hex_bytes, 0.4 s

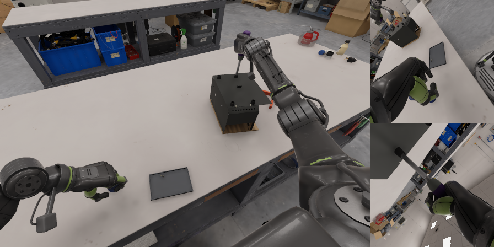R 296 315 802, 66 11 74, -74 25 62, 0, tips 35 64 103, 20 39 66, 5 37 67, -10 32 64, -23 35 63. L -216 512 208, 3 100 2, -85 4 -53, 6, tips 18 -32 107, 18 -62 108, 6 -43 74, -10 -40 66, -21 -39 60. Base. Head -26 46. Camera 606, 0 72 69, 100 0 0

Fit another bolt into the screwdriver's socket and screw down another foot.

8107FC806800800800FFF800800800800800800800800800800800800800800800800800800800800800F14800800800800800800800800800800800800800800800800800800800800
